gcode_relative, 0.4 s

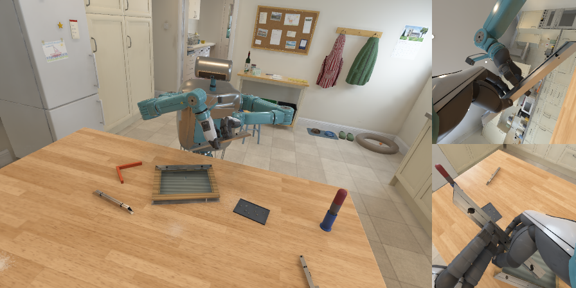R 592 -69 1031, -35 58 -73, 85 -14 -51, 15, tips 17 25 107, 18 65 108, 7 43 75. L 603 -40 1061, 89 -22 -40, -20 59 -78, 8, tips 15 -36 124, 24 -59 125, 6 -59 125. Base. Camera 1419 -347 1501, -83 27 -48, 25 96 10

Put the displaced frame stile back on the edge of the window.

T1 G91 G1 X0.0 Y0.0 Z0.0 A0.0 B0.0 C0.0 S0.0
T1 M100 (thumb) -0.4 6.9 -3.7
T1 M100 (index) 1.3 -7.2 -5.2
T1 M100 (middle) 0.0 0.0 -3.1
T2 G91 G1 X0.0 Y0.0 Z0.0 A0.0 B0.0 C0.0 S0.0
